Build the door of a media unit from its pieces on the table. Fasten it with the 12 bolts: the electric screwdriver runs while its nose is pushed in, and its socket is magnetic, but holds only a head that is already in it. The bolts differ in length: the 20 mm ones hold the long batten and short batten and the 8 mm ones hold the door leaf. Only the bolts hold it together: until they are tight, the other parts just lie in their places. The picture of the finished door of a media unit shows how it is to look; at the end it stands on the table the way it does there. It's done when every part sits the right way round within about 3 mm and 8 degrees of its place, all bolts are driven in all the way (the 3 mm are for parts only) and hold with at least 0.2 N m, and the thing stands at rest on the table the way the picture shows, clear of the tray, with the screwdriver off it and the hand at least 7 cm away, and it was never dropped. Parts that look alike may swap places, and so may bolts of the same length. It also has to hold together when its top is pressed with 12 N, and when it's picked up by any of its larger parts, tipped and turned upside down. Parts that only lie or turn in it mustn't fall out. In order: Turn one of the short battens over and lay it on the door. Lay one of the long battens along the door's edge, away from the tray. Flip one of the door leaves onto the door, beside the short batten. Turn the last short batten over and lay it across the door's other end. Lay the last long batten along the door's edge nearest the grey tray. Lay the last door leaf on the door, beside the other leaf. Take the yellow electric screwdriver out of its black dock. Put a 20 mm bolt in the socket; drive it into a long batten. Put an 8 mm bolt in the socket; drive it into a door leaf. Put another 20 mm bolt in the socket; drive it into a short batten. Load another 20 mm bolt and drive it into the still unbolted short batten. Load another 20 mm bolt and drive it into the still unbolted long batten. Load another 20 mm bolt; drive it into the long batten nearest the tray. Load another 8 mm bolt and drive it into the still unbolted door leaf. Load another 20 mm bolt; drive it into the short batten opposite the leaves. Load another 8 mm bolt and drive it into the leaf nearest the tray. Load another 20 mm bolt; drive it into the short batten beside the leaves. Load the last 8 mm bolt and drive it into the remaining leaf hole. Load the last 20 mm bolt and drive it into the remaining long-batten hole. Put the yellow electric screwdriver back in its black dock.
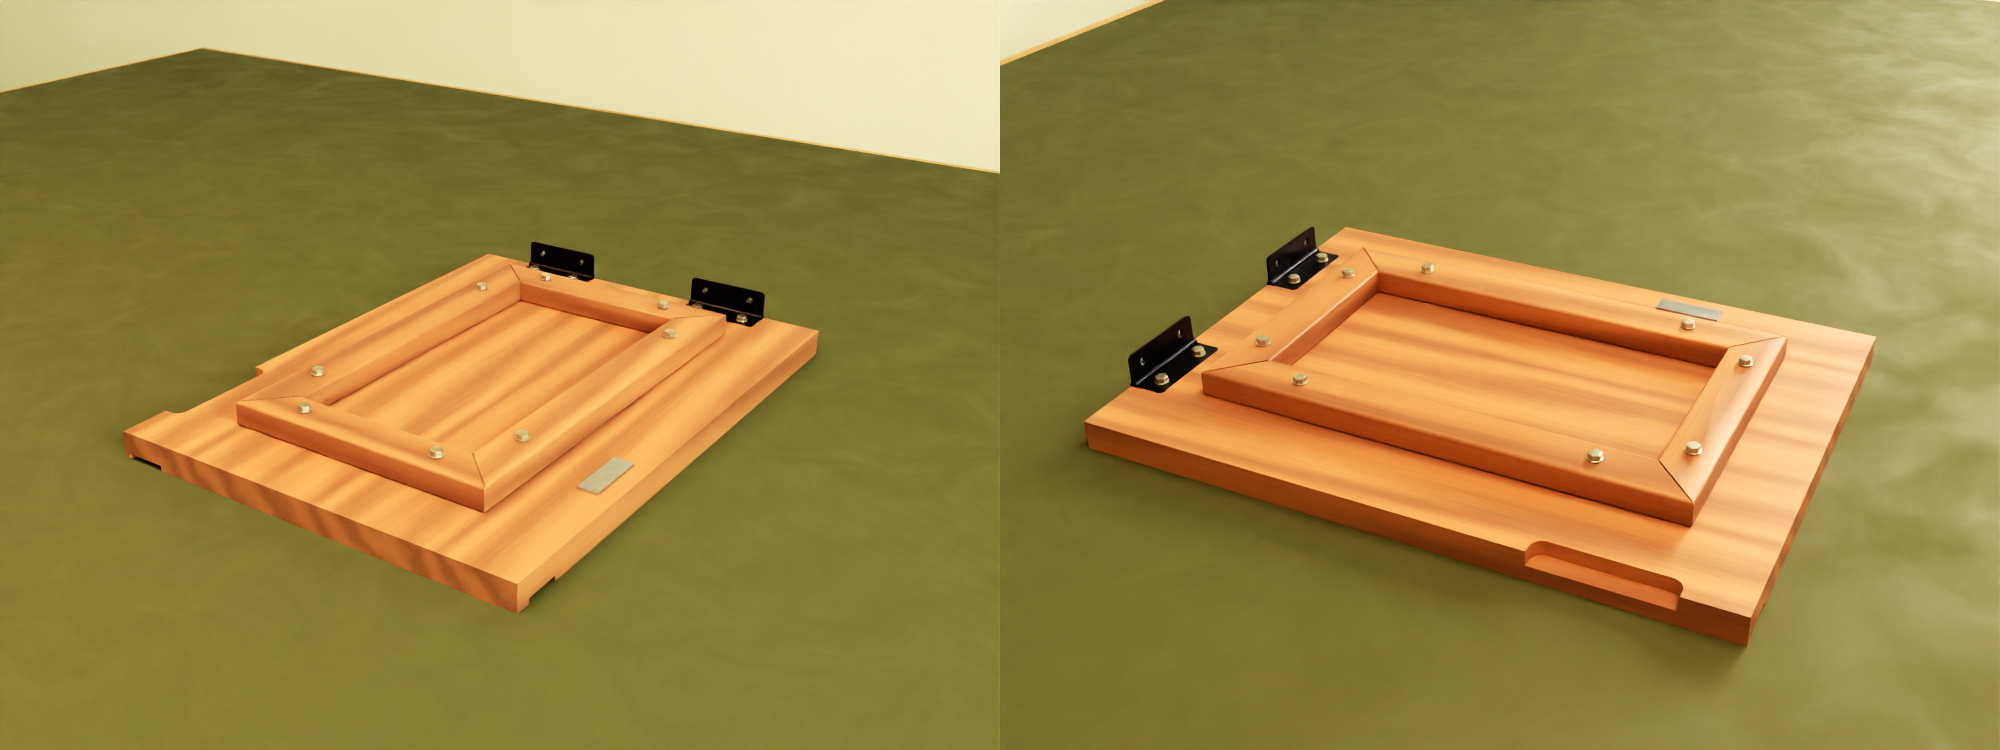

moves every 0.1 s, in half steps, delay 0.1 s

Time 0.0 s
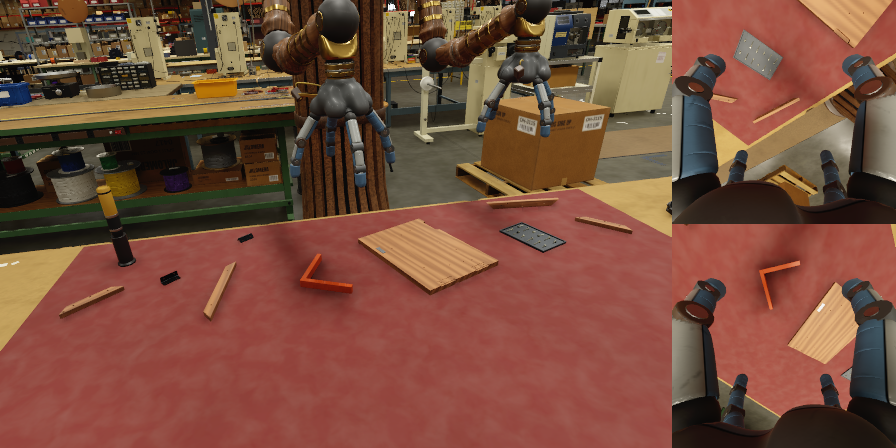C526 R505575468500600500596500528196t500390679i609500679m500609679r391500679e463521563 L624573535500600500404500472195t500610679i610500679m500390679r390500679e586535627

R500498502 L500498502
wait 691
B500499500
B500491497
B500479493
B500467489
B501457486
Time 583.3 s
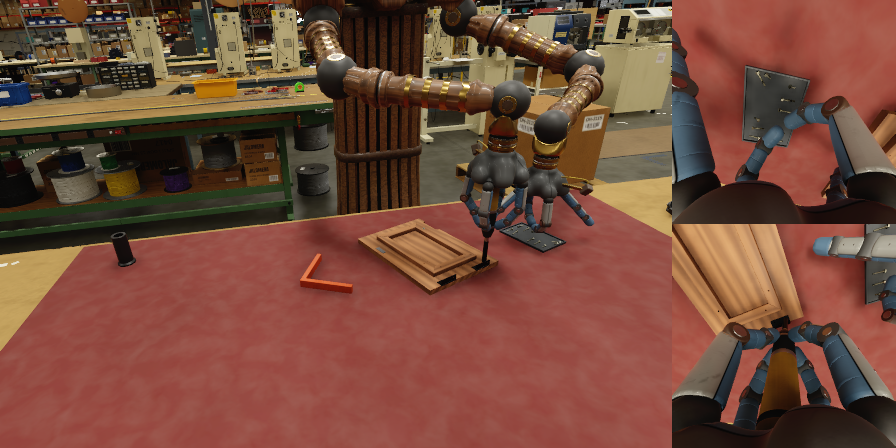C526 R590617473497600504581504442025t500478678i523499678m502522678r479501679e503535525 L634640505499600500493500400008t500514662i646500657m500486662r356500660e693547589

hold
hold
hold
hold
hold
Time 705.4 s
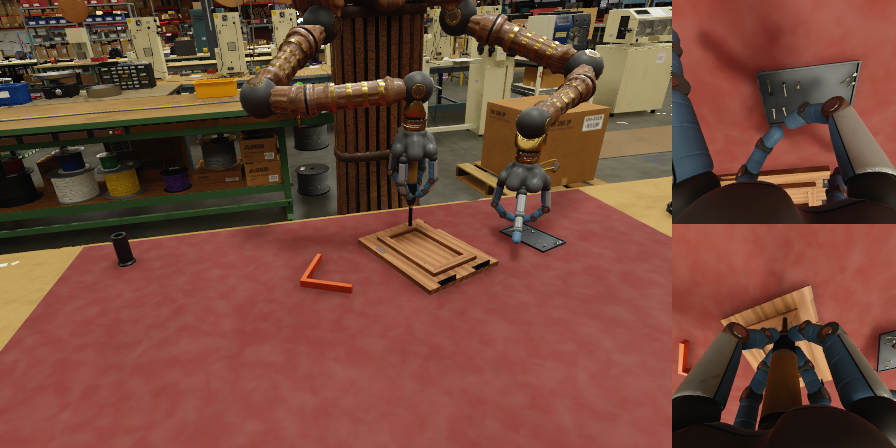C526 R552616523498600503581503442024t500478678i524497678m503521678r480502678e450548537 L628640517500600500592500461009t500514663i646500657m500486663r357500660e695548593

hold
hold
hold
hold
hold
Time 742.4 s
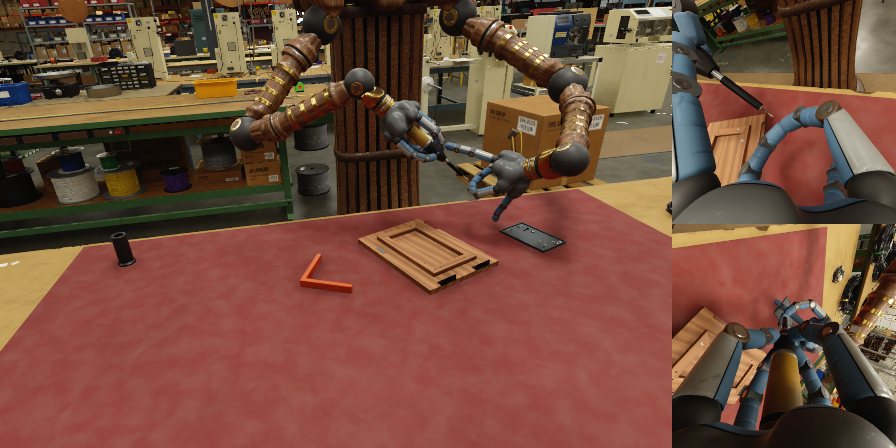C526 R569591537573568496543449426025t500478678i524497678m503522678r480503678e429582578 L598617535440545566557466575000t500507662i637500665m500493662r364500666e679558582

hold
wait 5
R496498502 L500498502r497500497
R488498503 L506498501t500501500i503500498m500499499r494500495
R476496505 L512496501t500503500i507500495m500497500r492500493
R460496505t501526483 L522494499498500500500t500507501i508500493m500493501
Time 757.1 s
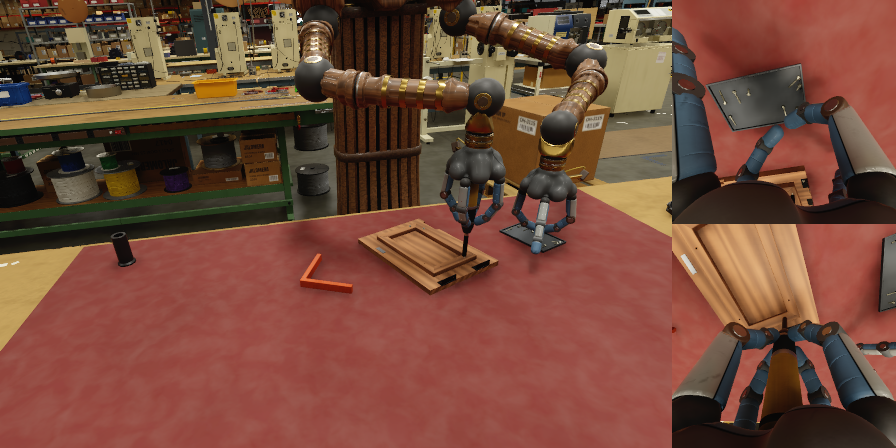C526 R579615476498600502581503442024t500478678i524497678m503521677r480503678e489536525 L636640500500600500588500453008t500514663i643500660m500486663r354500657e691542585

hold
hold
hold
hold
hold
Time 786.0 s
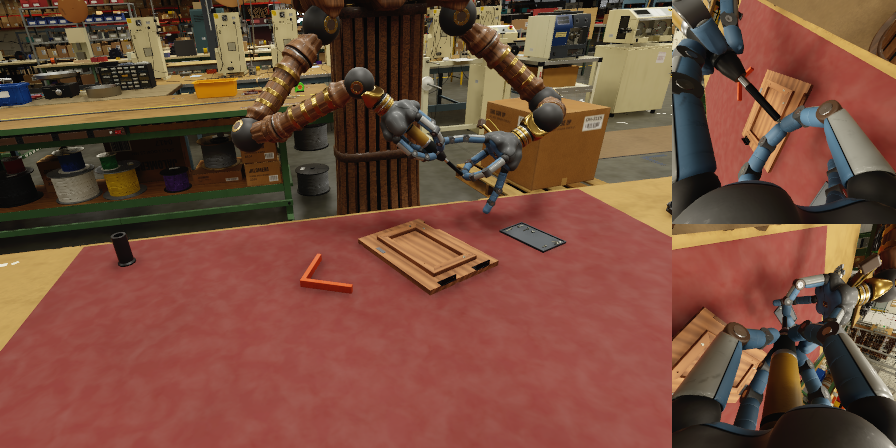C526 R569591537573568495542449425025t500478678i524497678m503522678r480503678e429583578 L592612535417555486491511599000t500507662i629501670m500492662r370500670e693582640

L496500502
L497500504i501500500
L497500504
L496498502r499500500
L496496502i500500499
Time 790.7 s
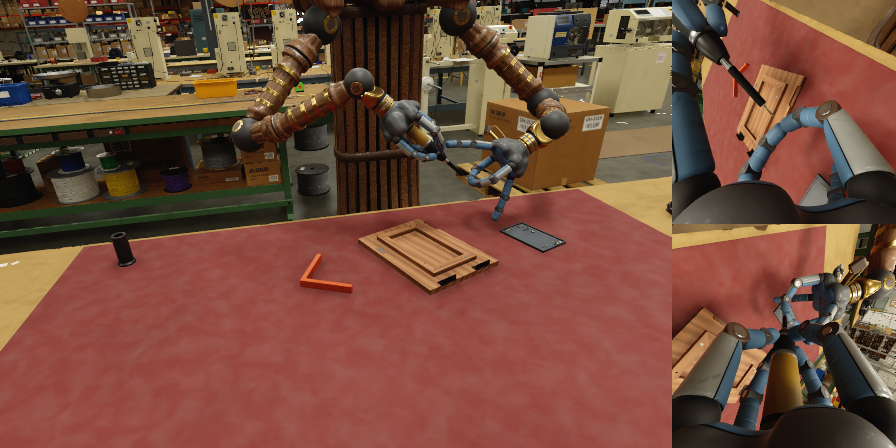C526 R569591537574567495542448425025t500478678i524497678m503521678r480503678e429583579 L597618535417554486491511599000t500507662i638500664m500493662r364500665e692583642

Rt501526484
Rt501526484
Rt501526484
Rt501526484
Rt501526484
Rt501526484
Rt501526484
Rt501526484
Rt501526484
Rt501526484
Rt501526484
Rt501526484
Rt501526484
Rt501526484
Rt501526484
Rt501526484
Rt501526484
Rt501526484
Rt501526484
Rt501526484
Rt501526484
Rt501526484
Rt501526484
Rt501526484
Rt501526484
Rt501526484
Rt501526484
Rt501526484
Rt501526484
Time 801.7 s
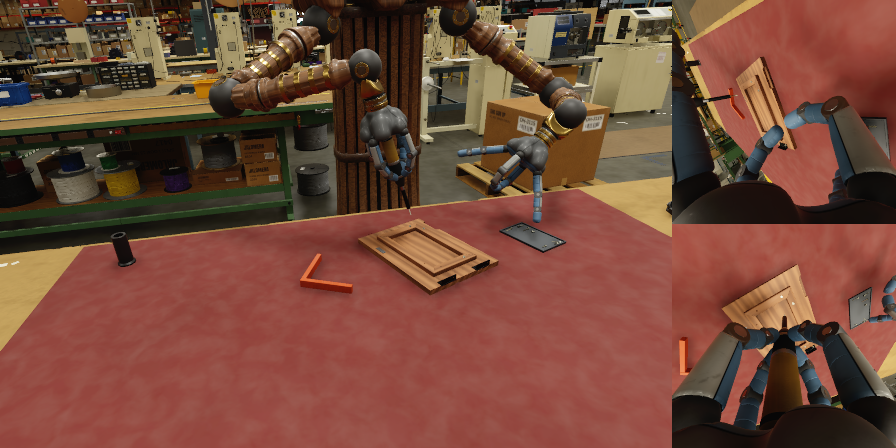C526 R539599513524597500575482436024t500478679i524497678m503521678r480503678e425549553 L613621531432572490549555568009t500514663i646500657m500486663r354500657e699573636

R480526452498490536500t501526484m498463473 L519512494460552473500
R486526467499494524500t501526484 L517510494463554474500e514466464
R490524483500496514500t501526484 L517512492465554474500
R495518495t501526483 L517512492465556474500
R498512500t501526483 L519512492469558476500
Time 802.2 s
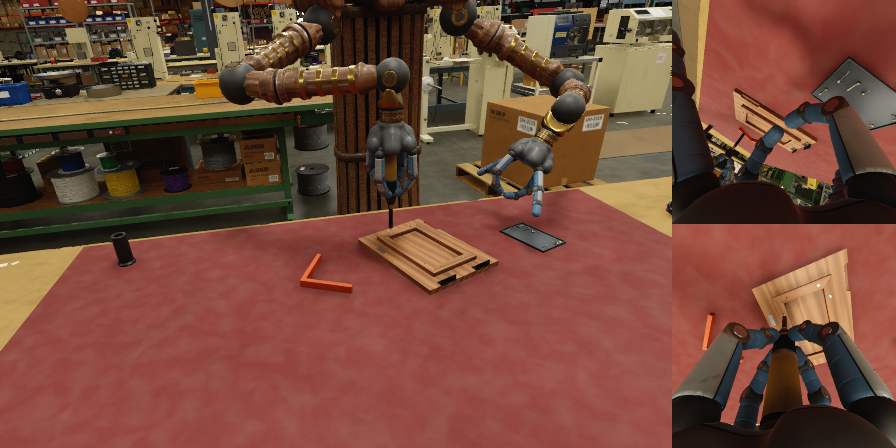C526 R535606503499600501581501442024t500478679i524497678m503521678r480503678e437538540 L620625528447584493584554512009t500514663i646500657m500486663r354500657e703565628

Rt501526484 L519512492471558475500e509460457
Rt501526484 L519512490473560475500
Rt501526484 L521510489475562475500
Rt501526484 L521510491479562476500
Rt501526484 L519510494481562476500
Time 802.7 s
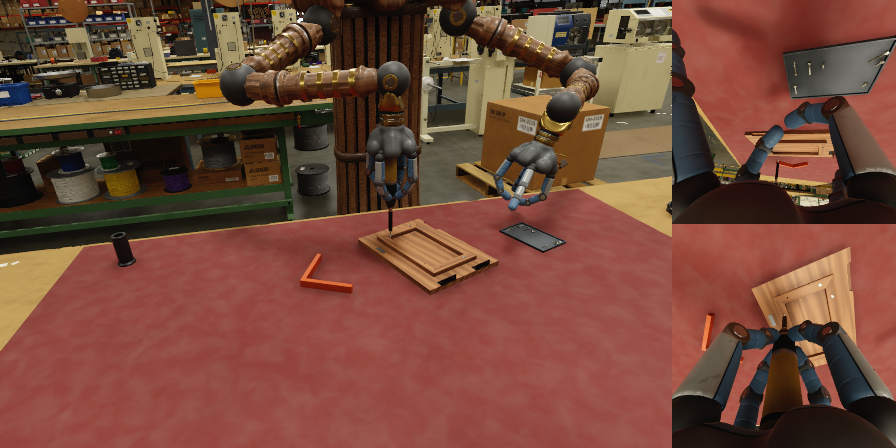C526 R535607503499600501581501442024t500478679i524497678m503521678r480503678e438539540 L626629525464593496581530450009t500514663i646500657m500486663r354500657e705555618

Rt501526484 L517510492483564478500e498458454
Rt501526484 L517510492485566478500
Rt501526484 L517512492487566477500
Rt501526484 L517512492489566479500
R498496502t501526484 L517512492491564479500e490460451
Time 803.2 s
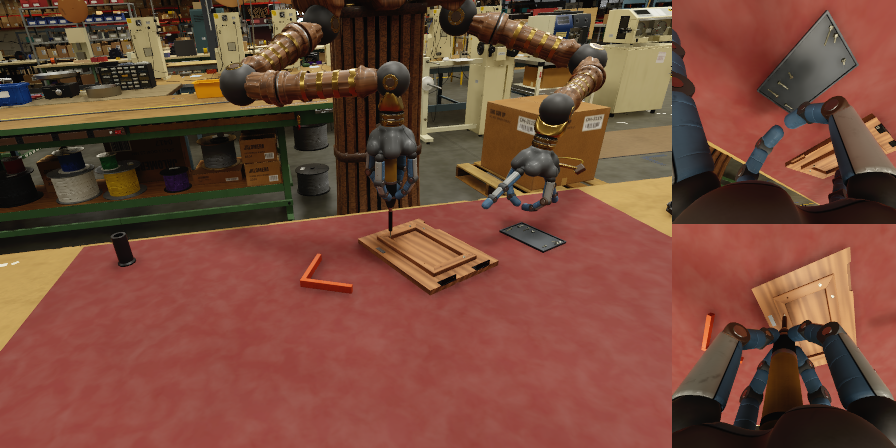C526 R535607503499600501581501442024t500478679i524497678m503521678r480503678e438539540 L632633523482598499539506408009t500515663i646500657m500486663r354500657e705544607

Rt501526484 L517514492494562481500
Rt501526484 L515518494496556482500
Rt501526484 L512520497498544486500
Rt501526484 L508520497499530490500
Rt501526484 L504516500499516494500
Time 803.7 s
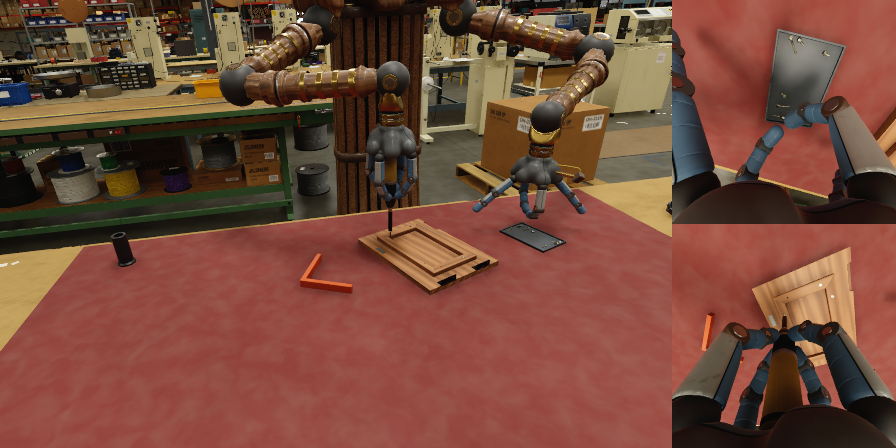C526 R534607503499600501581501442024t500478679i524497678m503521678r480503678e437539540 L637638521498600501489500401009t500515663i646500657m500486663r354500657e703536597

Rt501526484 L502510502
Rt501526484
Rt501526484r537496473 L500498502500500500500
Rt501526484 L498498502
Rt501526483
Rt501526483
Rt501526484
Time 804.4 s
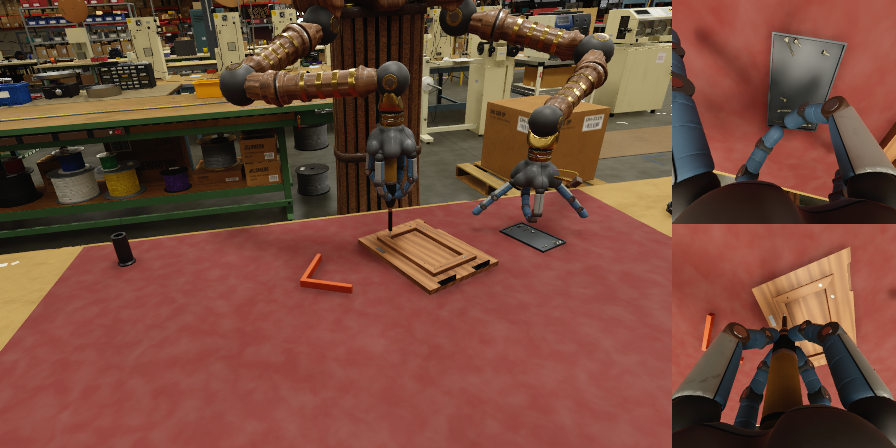C526 R534607503499600501581501442024t500478679i524497678m503521678r480503678e437539540 L637640521499600501484501401009t500514663i646500657m500486663r354500657e701537596

Rt501526484
Rt501526484 L500498502
Rt501526483
Rt501526483
Rt501526483
Rt501526484
Rt501526484
Rt501526484
Rt501526483
Rt501526483
Rt501526483
Rt501526484
Rt501526484
Rt501526483
Rt501526483
Rt501526483
Rt501526484
Rt501526484
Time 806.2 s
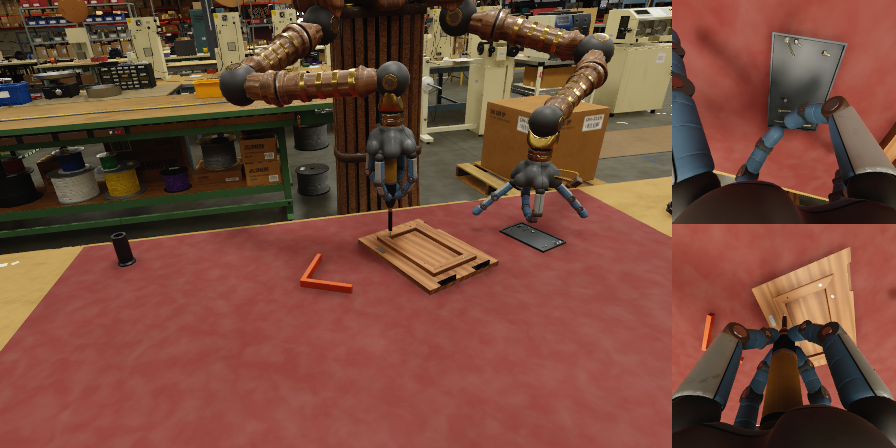C526 R534607503499600501581501442024t500478679i524497678m503521678r480503678e437539540 L637640521499600501484501401009t500514663i646500657m500486663r354500657e702537596

Rt501526483
Rt501526483
Rt501526483
Rt501526483
Rt501526483
Rt501526483
Rt501526484
Rt501526484
Rt502526483
Rt502526483
Rt502526483
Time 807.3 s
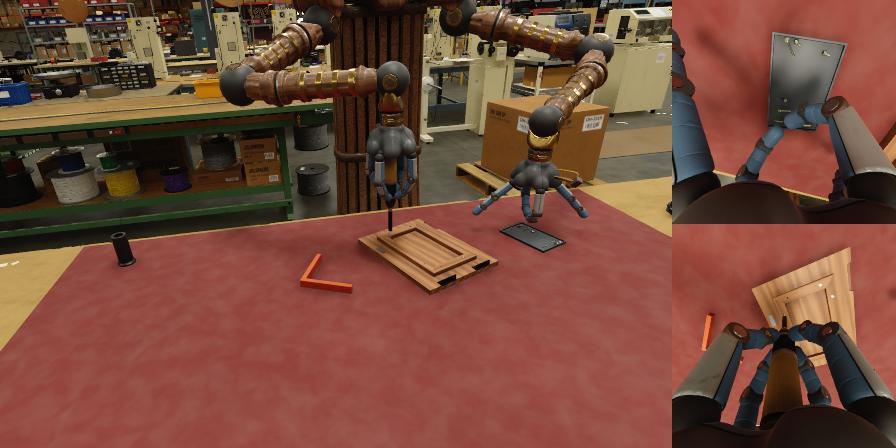C526 R534607503499600501581501442024t500478678i524497678m503521678r480503678e437539540 L637640521499600501484501401009t500514663i646500657m500486663r354500657e702537596

Rt502526483
Rt502526483
Rt502526483
Rt502526483
Rt502526483
Rt502526483m497463473
Rt502526484
Rt502526483i463501475
Rt502526483
Rt502526483
Rt502526483
Rt502526483
Rt502526483
Rt502526483
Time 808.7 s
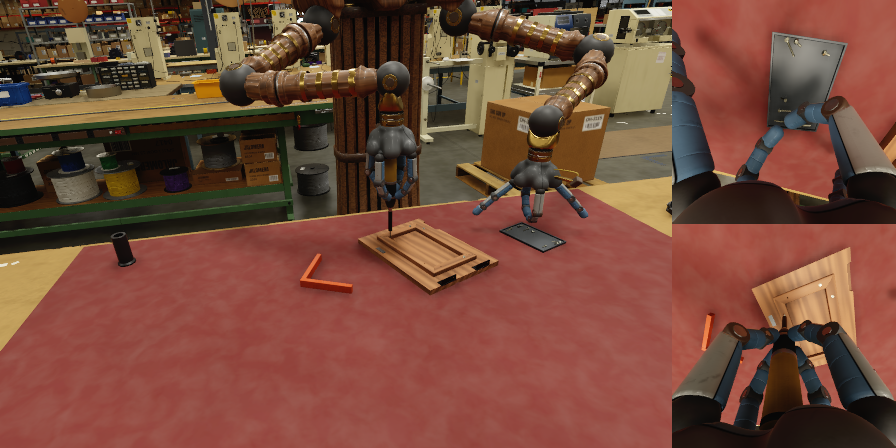C526 R534607503499600501581501442024t500478678i524497678m503521678r480502678e437539540 L637640521499600501484501401009t500514663i646500657m500486663r354500657e702537596

Rt502526483
Rt502526483
Rt502526483
Rt502526483
Rt502526483
Rt502526483
Rt502526483
R498498502t502526483
R498500502t502526483
R498504500t502526483
R498506498t502526483e504498498
R498504498t502526483
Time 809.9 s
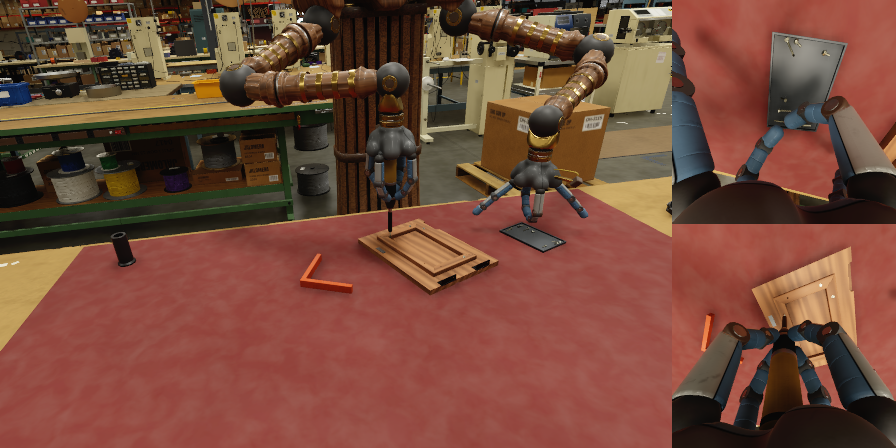C526 R534608503499600501581501442024t500478678i524497678m503521678r480502678e437539540 L637640521499600501484501401009t500514663i646500657m500486663r354500657e702537596

R498500500t502526483
R498498504t502526483
Rt502526484
Rt502526484
R498498502t502526483
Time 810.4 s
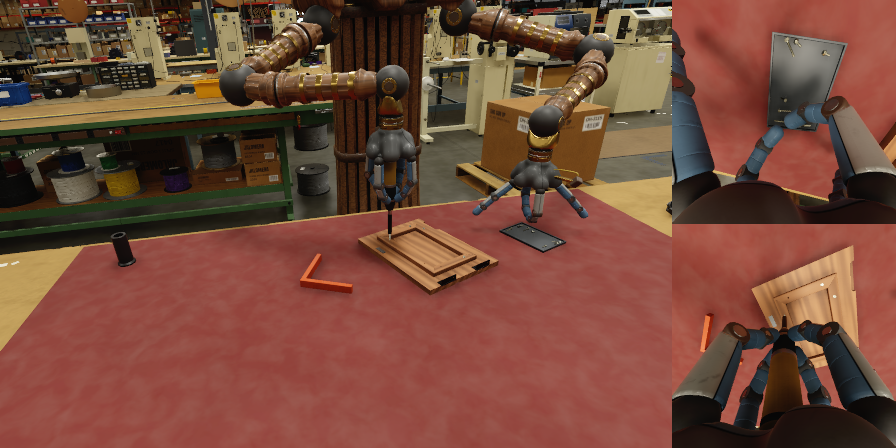C526 R534609503499600501581501442024t500478678i524497678m503521678r480502678e437539540 L637640521499600501484501401009t500514663i646500657m500486663r354500657e702536596

Rt502526483
Rt502526484
Rt502526484
R500498500t502526484
R500500500t502526484
R498502502t502526484
R498502502t502526484
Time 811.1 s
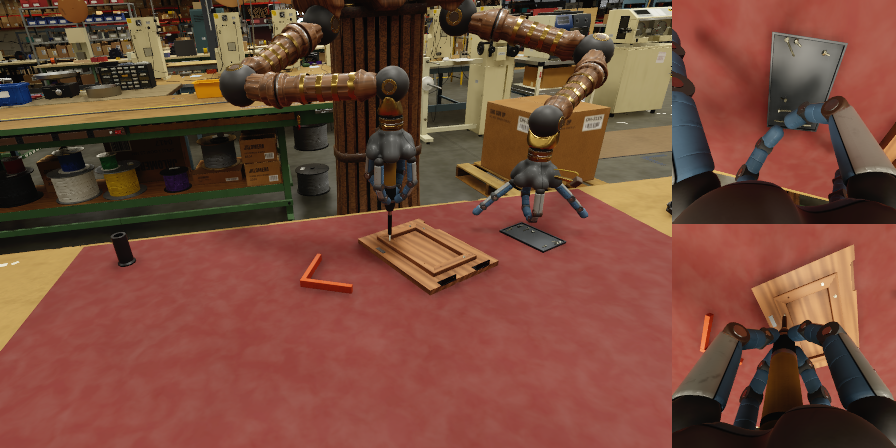C526 R534610502499600501581501442024t500478679i524497678m503521678r480502678e437539540 L637640521499600501484501401009t500514663i646500657m500486663r354500657e702536596

R498502502t502526484
R500502502t502526484
Rt502526484
Rt502526484
Rt502526484
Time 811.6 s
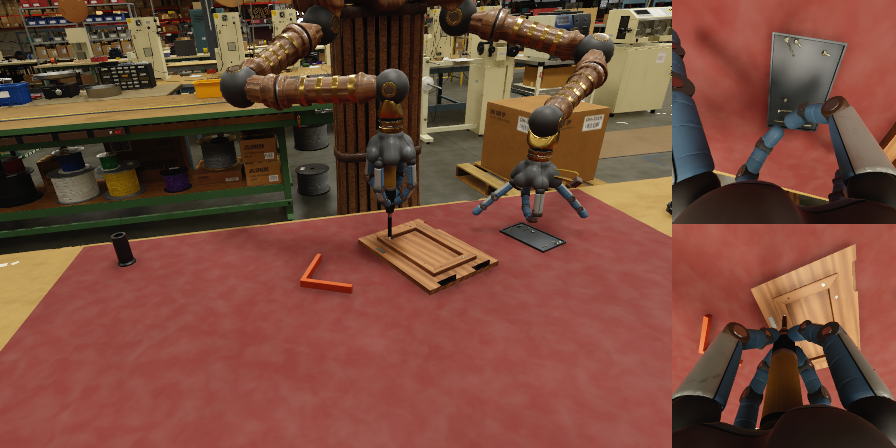C526 R534611502499600501581501442024t500478679i524497678m503521678r480502678e437540540 L637640521499600501484501401009t500514663i646500657m500486663r354500657e702536596

Rt502526484
R498496502t502526484
Rt502526484
R498498502t502526484
R498502502t502526484
R498506502t502526484
R500508502t502526484
R500508502t502526484
R498506502t502526484
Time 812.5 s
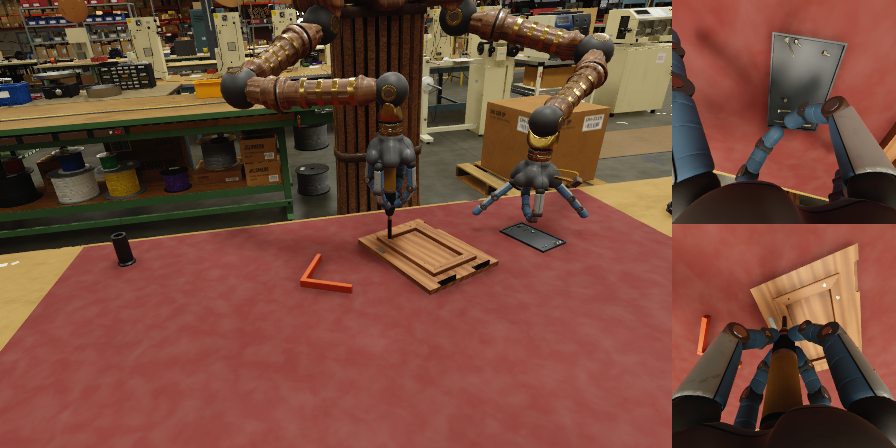C526 R534613502499600501581501442024t500478679i524497678m503521678r480502678e437541541 L637640521499600501484501401009t500514663i646500657m500486663r354500657e702536596

R498504502t502526484
R498508502t502526484
R498508502t502526484
R498508502t502526484
R498510502t502526484
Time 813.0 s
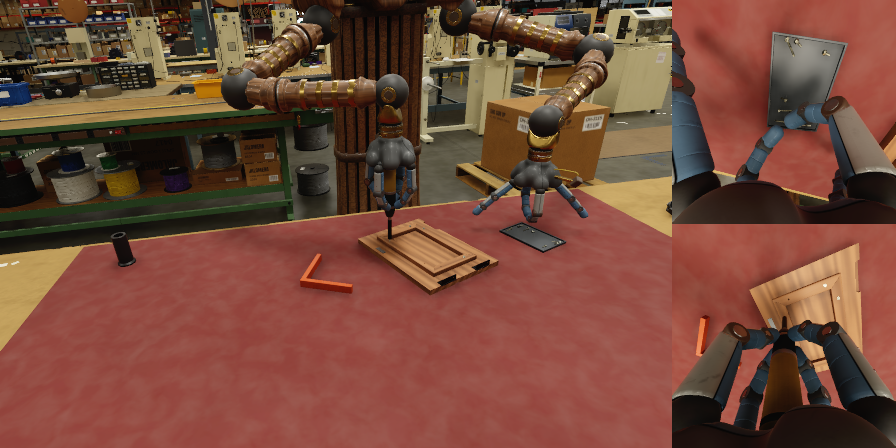C526 R534614502500600501581501442024t500478678i524497678m503521677r480502678e438542541 L637640521499600501484501401009t500514663i646500657m500486663r354500657e701536596

R498510502t502526484
R498510502t502526484
Rt502526484
R498512502t502526484
R498514500t502526484
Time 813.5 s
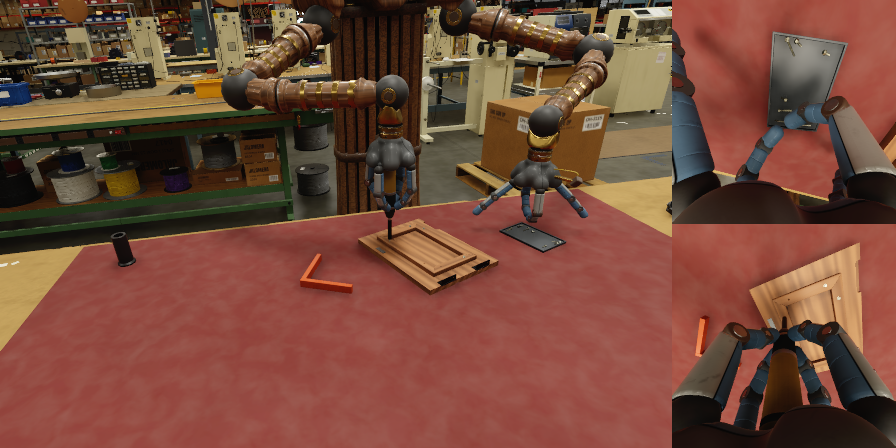C526 R534615502500600501581501442024t500478678i524497678m503521677r480502678e438542541 L637640521499600501484501401009t500514663i646500657m500486663r354500657e701537596

Rt502526484m497464474
R498514502t500527483i462503475m496465476r537498474
R498516502m496464475
hold
R498518502
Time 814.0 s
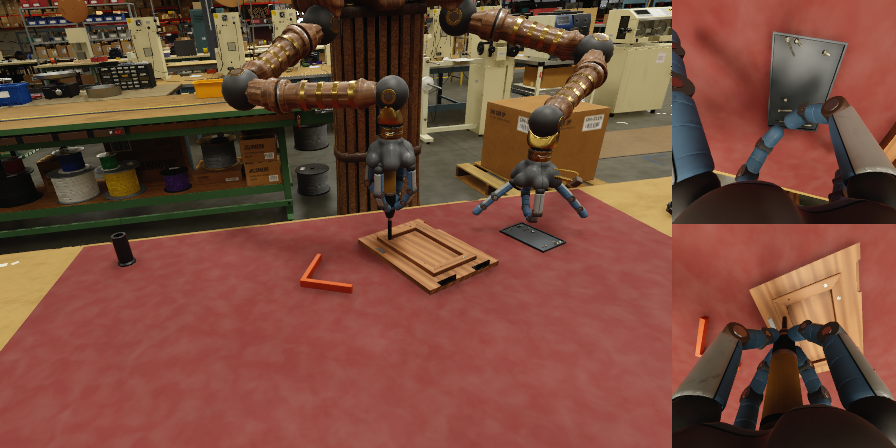C526 R534615502499600501581501442024t500478678i524497678m503521677r480503678e438542541 L637640521499600501484501401009t500514663i646500657m500486663r354500657e701537596

R498520502r537497473
hold
R498520502
R498522502
hold
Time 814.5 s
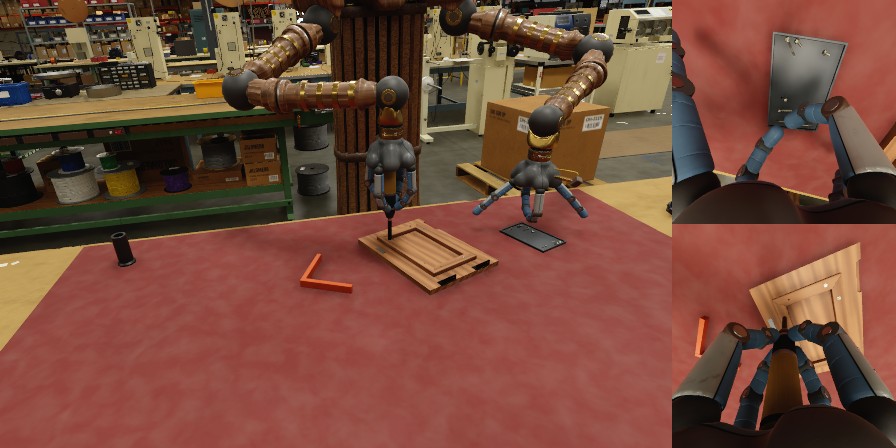C526 R534615502499600501581501442024t500478678i524497678m503521677r480503678e438543541 L637640521499600501484501401009t500514663i646500657m500486663r354500657e701537596

R498524504
hold
hold
hold
hold
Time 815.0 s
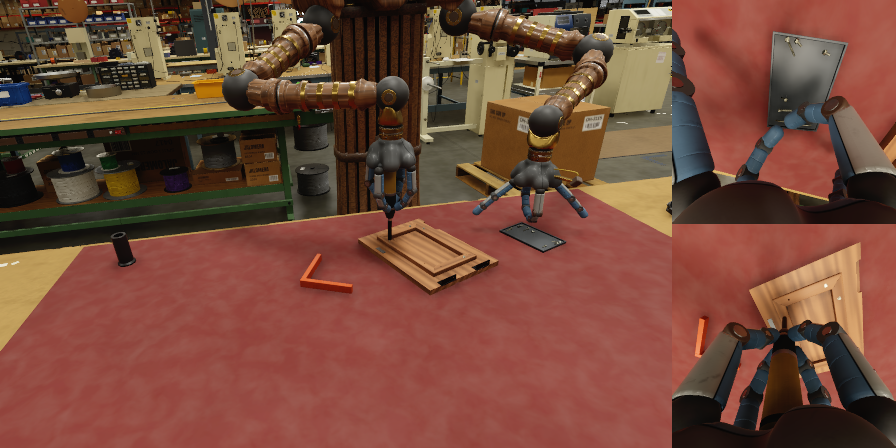C526 R534615502499600501581501442024t500478678i524497678m503521677r480503678e438543541 L637640521499600501484501401009t500514663i646500657m500486663r354500657e701537596

hold
hold
hold
hold
Le497522506
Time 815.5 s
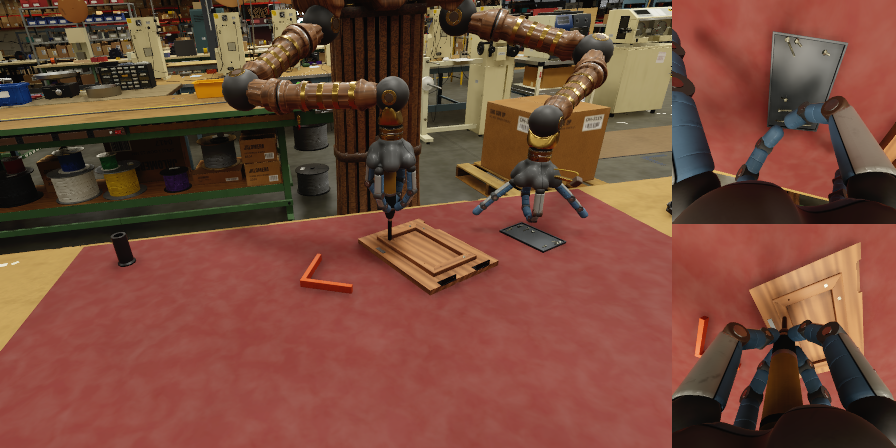C526 R534615502499600501581501442024t500478678i524497678m503521677r480503678e438543541 L637640521499600501484501401009t500514663i646500657m500486663r354500657e701537596

Le494548517
Le491560523
Le489560522
Re502504502 Le484558520
Le482558520
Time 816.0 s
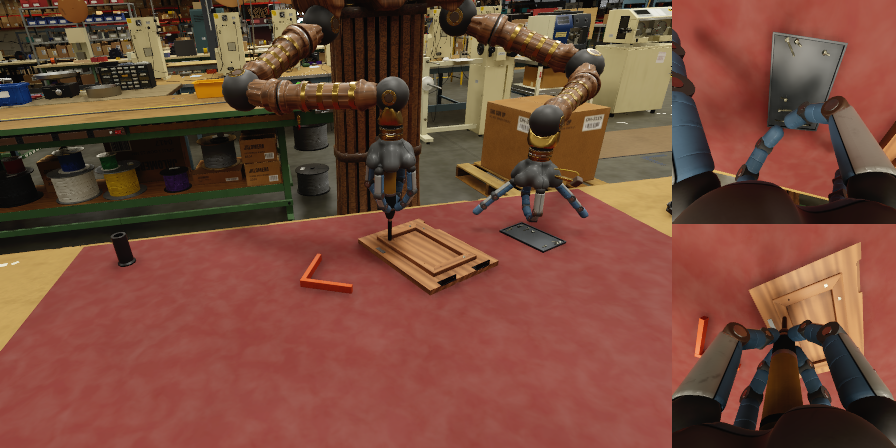C526 R534616502499600501581501442024t500478678i524497678m503521677r480503678e438543541 L637640521499600501484501401009t500515663i646500657m500486663r354500657e700548601

Le480558519
Le476558517
Le474556517
Le472554516
Le469552514
